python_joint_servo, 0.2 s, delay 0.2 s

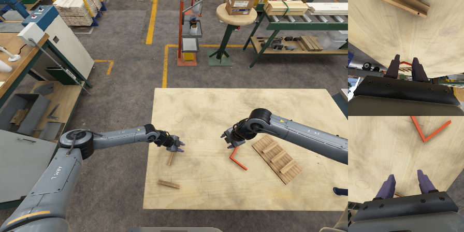R joints 82 61 -107 112 -68 -12 25, 391 -317 230, 0 1 -100, -91 -41 0, 60. L joints 60 24 -105 89 -31 2 44, 372 -52 132, -12 -63 -77, 98 -18 0, 34. Torso joints 576. Base. Head 0 64. Camera 222 1 928, 44 0 -90, 0 -100 0
right.servo_j([1.424, 1.062, -1.866, 1.961, -1.193, -0.217, 0.444])
right.gripper.move(0.060)
left.servo_j([1.046, 0.427, -1.840, 1.547, -0.538, 0.029, 0.762])
left.gripper.move(0.034)
torso.move(0.576)
base.move(0.000, 0.000, 0.000)
head.move(0.002, 1.118)

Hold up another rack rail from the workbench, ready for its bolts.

right.servo_j([1.425, 1.064, -1.865, 1.961, -1.193, -0.218, 0.442])
left.servo_j([1.047, 0.424, -1.839, 1.544, -0.538, 0.030, 0.762])
base.move(-0.049, 0.055, 0.129)
head.move(0.004, 1.118)
